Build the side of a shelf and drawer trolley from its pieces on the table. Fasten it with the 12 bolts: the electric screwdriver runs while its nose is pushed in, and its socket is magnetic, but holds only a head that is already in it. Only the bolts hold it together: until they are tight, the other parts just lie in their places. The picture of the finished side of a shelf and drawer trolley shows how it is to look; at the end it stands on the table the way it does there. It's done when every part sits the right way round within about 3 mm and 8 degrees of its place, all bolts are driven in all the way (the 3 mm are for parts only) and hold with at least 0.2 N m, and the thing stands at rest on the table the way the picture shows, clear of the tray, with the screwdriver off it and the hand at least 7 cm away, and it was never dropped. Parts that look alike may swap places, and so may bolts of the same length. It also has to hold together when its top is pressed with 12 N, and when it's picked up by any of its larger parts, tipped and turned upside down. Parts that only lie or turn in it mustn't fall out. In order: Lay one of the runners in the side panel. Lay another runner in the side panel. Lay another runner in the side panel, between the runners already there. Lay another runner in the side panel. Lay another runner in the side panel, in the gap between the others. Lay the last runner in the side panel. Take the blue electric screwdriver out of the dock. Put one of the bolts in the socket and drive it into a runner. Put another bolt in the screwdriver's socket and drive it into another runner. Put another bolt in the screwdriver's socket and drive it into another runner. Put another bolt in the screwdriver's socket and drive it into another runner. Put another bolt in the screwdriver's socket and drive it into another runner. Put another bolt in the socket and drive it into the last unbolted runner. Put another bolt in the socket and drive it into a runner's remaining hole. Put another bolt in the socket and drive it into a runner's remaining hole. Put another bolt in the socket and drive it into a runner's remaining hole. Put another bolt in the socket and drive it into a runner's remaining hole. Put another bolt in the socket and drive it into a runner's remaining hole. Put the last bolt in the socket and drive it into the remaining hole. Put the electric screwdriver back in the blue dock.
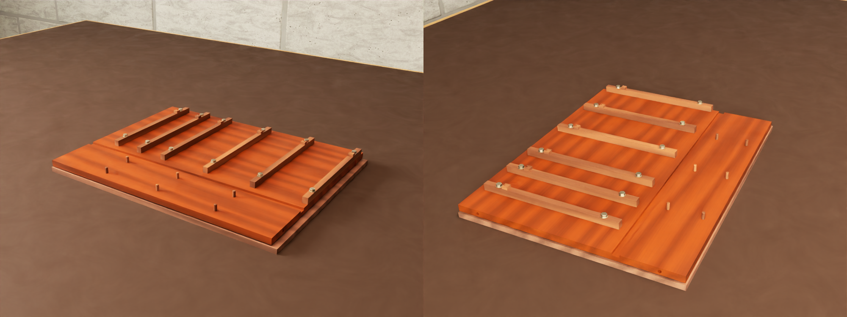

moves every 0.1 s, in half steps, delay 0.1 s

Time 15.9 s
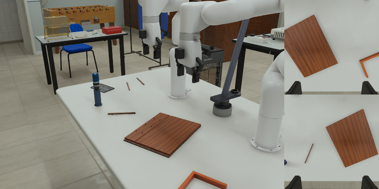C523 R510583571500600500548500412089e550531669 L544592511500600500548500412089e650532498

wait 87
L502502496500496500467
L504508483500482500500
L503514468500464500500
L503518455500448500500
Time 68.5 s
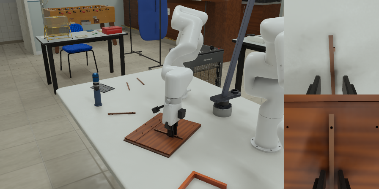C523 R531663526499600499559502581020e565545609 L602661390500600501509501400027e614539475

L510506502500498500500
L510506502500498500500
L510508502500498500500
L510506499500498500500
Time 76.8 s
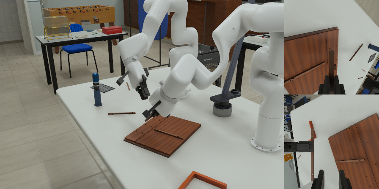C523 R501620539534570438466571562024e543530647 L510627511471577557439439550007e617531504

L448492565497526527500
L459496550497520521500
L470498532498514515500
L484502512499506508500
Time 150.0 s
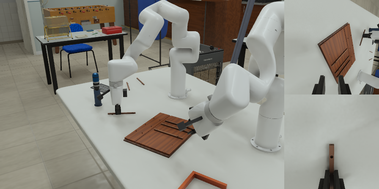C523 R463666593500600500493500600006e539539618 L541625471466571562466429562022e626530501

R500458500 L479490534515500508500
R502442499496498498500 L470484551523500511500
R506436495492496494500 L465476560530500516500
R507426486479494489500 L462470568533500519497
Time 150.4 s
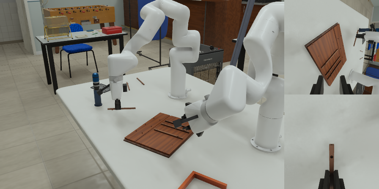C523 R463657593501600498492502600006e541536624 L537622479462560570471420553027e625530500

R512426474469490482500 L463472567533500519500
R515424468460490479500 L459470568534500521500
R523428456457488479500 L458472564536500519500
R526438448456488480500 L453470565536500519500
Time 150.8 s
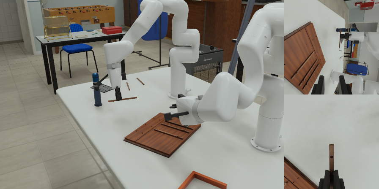C523 R466640586515595472487530594006e541531643 L527615495455532583485405528024e620531498

R531448441456488480500 L453474568536500519500
R535458434454488482500 L453478571531498518500
R538462429454488482500 L454482572526498514500
R541468426454490484500 L457486575516500510500
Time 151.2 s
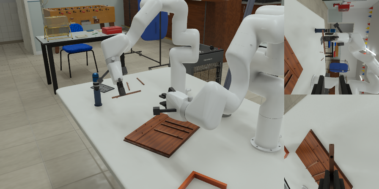C523 R473631574529581449485557581006e541531644 L518610508453510588495401509024e614532496

R539466423454492484500 L460494570
R537466430454492484500 L468500555
R534464433453492486500 L479502537
R530466434454494487500e492512454 L489500518
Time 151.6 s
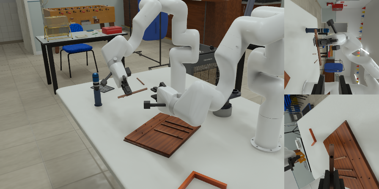C523 R482622557541553426488584554006e539532637 L510609522453504588498400504024e610533498

R533468428454496487500
R536466426453496486500
R536466429453498486500
R534468433454498487500 L500502500
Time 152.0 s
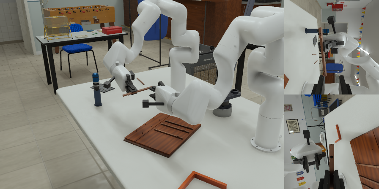C523 R488616544547527416494596527006e538534630 L510609523453504588498400504024e610533498

R531472435455500489500
R523484450466502492500
R518494463478500493500
R508500479488500495500
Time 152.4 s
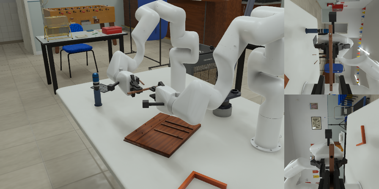C523 R494610532548500413500600500006e535538622 L510610523452504588498400504024e610533498

R503502492
hold
hold
hold
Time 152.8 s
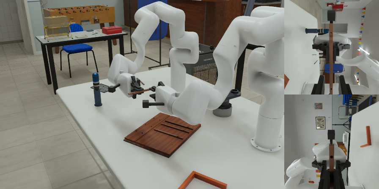C523 R494611530549496413502600496006e534540619 L510609523452504588498400504024e610533498

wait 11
L497500505
L492502515
L487502522
L486502523
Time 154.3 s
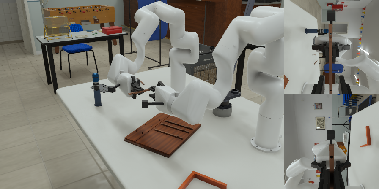C523 R494611530548496413502600497006e534540619 L509610524452504588498400504024e610533498

L487500519
L490502519
L492502512
L494500508
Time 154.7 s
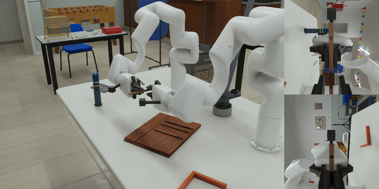C523 R494611530549496413502600497006e534540619 L507610528453504588498400504024e608534499

L495500504
hold
hold
hold
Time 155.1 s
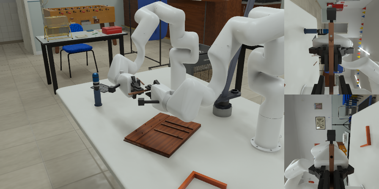C523 R494611530548496413502600497006e534540619 L506610529453504588498400504024e608534499

hold
hold
L502500499501500502476
hold
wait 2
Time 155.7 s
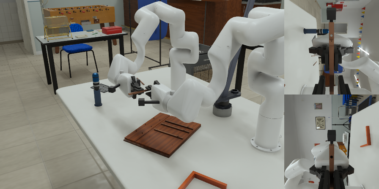C523 R494611530548496413502600497006e534540619 L506610529452504588498400503016e608534499

hold
hold
hold
hold
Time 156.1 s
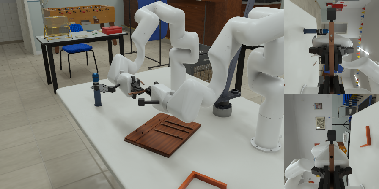C523 R494611530548496413502600497006e534540619 L506610529452503588498400503006e608534499

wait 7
R500500500500500500516
hold
hold
hold
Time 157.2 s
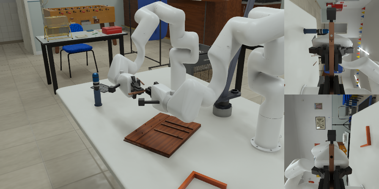C523 R494611530548496413502600496012e534540619 L506610529452503588498400503006e608534499

hold
hold
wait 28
R500500503
R490502519
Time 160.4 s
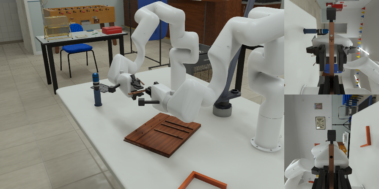C523 R494611530549496413502600497022e534540619 L506610529452503588499400503006e608534499

R478504541500500500534e494500502
R466506567507502499500
R469508583514500495500 L500500500500500497500
R474512592523500490500 L497508497498498483500
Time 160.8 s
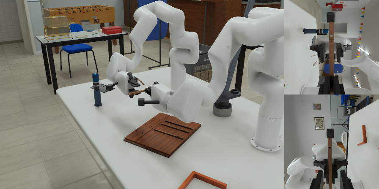C523 R490611540548499412502600500032e533540621 L506610529452503588498400503006e608534499

R486518590533500487500 L498518491495496467500
R493520586538500485500 L495530486490494450500
R486518590539504487500 L497536481490490437500
R486518590541506486500 L497538479487484431500
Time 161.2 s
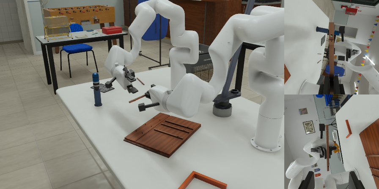C523 R487615559547514413512597523056e534535630 L505615527453520586471405506006e610533500

R487516588541506486500 L497540476485480428500
R490518589539506487500 L497538476484474431500
R490518591540508488500 L499540474484470431500
R491518593540510488500 L499540477483466435500
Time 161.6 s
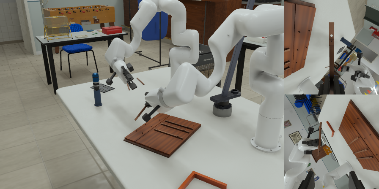C523 R485619578545533417524585547056e537531643 L505624522459551575427432505006e613532502

R491516593539512490500 L497538476481462436500
R490516591539514490500e530498580 L500538479480458441500
R484516591537516491500 L499536477478454445500
R487518588537516491500 L500538479478452448500
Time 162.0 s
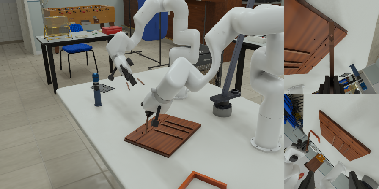C523 R483623598541551425536566565056e543530659 L504632517469577556405471487006e612532504

R490514589537518491500 L501540477476450452500
R492514587536518492500 L501540477473446454500
R492518590536520492500 L501540477470444457500
R495520588536520492500 L500540473470442463500
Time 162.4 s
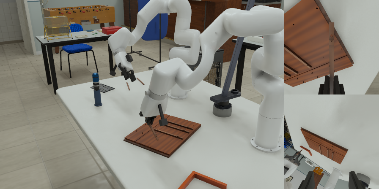C523 R481626617535567435550546574056e550531669 L504640512482594531411498454006e608533505

R493518589536522495500 L500540476468444467500
R493514589534522496500 L500540482470452475500
R493514589534524496500 L502544485476462481500
R491516593533526498500 L505552490485476489500
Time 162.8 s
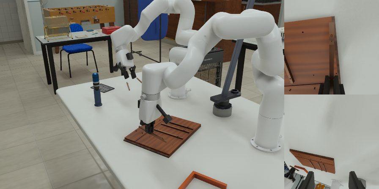C523 R480630636528580448564525573056e557532672 L504648507496600505435502424006e600536508

R493516589533526498500 L503554497493490495500
R492516587533526501500e521502500 L503550500
R489518587533526501500 L500540497
R487518588531528502500 L499522496
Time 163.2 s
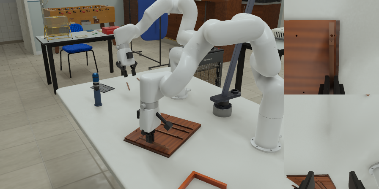C523 R478633655520591463578508562056e562532672 L504659506500600500441500419006e593540510

R485516588530528503500
R486516593529530506500
R487516591528530507500 L501500502
R487516591528530507500
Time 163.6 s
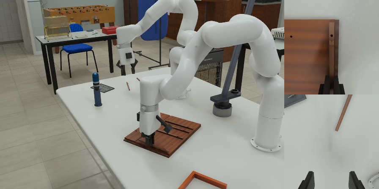C523 R475637677510598481591499542056e564532668 L504661506500600500441500419006e592541509

R489518590526530509500
R490530586525528510500
R491542580522526510500
R491562559514516507500
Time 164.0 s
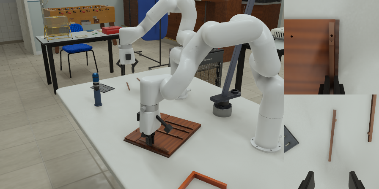C523 R473643695502600496597499522056e559530665 L504661506500600500441500419006e592541510

R495578539507508505500
R499572520
R499550517
R498526510
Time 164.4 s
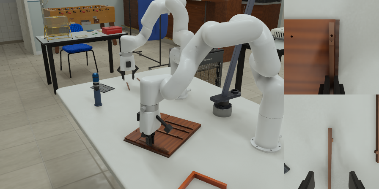C523 R473656701500600499598500519056e545530661 L504661506500600500441500420006e592541510

hold
hold
hold
hold
hold
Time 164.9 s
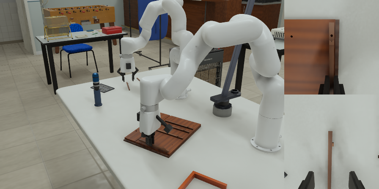C523 R473658702500600499598500519056e540530659 L504661506500600500441500419006e592541509

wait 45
L497502500497498500500
L493506498
L494508500499498498500
L499506498
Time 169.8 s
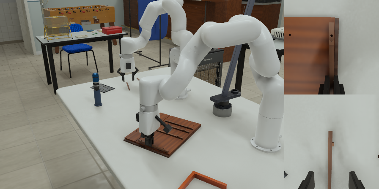C523 R473658702500600499598500519056e540530659 L504662506500600499441499419006e591541510

L500504500
L500504500
L500504500
L500500500
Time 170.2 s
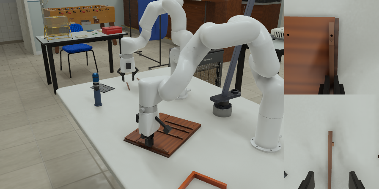C523 R473658702500600499598500519056e540530659 L504663506501600499442500419006e590542510

L500498500
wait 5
L500502500
L500504500
L500506500
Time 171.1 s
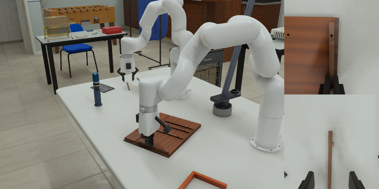C523 R473658702500600499598500519056e540530659 L503662506500600499442500419006e590542510

L500506500
L500500500500500500500
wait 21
L500498500
L500496500500502500500
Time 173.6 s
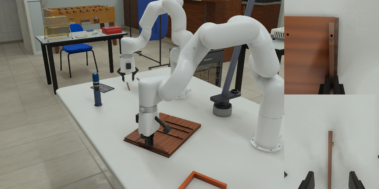C523 R473658702500600499598500519056e540530659 L503663506501600499442500419006e590542510

hold
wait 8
L500502500
hold
L500504500
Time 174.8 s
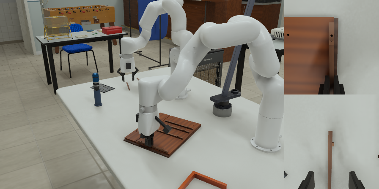C523 R473658702500600499598500519056e540530659 L503662506501600499441499419006e590542510

L500504500
hold
L500500500
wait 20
L500500500500500500514
hold
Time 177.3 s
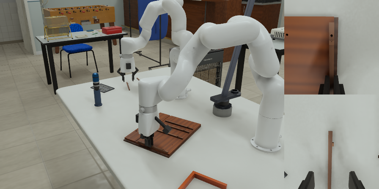C523 R473658702500600499598500519056e540530659 L503663506501600499441500419006e590542510

hold
hold
hold
hold
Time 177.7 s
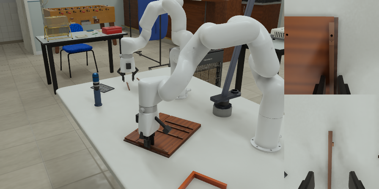C523 R473658702500600499598500519056e540530659 L503663506501600499441500419020e590542510

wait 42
R498502501500500500470
R498504504
R498506507
R497506508500502500500
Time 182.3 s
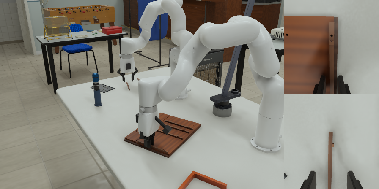C523 R472659702500600499598500519046e539531659 L503663506501600499441499419020e590542510

R497508505
R497508505
R498510507
R497510505500502500500
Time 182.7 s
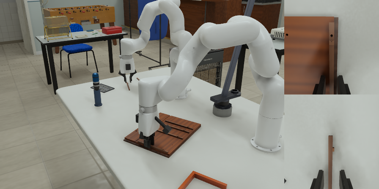C523 R472660704500600499598500518026e536531657 L503663506501600499441499419020e590542510

R497510505
R498510507
R498510507
R497510503
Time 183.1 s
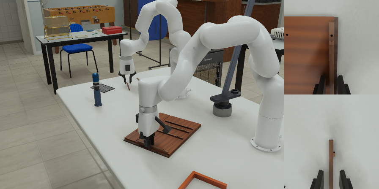C523 R471663705500600499599500517026e532532656 L503663506501600499441499419020e590542510

R495510504
R498510504
R500510503
R500508500
